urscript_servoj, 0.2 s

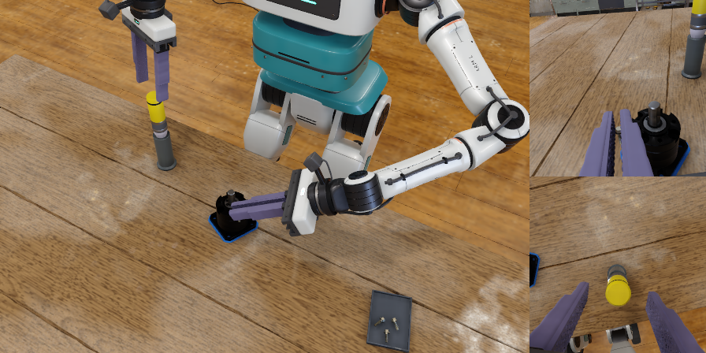R joints 100 45 -79 113 97 -104 91, 423 -188 240, 11 -4 -99, -37 -93 0, 70. L joints 53 53 -68 95 123 -36 116, 532 84 106, 29 -85 -43, -95 -32 0, 8. Torso joints 313. Base. Camera 1085 457 945, -58 -33 -74, -49 87 0
servoj([1.7472, 0.7806, -1.3818, 1.9723, 1.6908, -1.8074, 1.5857]) # right
rq_move(115) # right
servoj([0.9238, 0.9236, -1.1898, 1.6560, 2.1417, -0.6326, 2.0188]) # left
rq_move(239) # left
set_torso([0.313])
set_base([0.000, 0.000, 0.0000])

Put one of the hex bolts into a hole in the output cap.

servoj([1.7477, 0.7799, -1.3815, 1.9712, 1.6913, -1.8079, 1.5853]) # right
servoj([0.9070, 0.9529, -1.2126, 1.7383, 2.1059, -0.5762, 2.0601]) # left
rq_move(244) # left
set_base([0.000, 0.000, 0.0005])
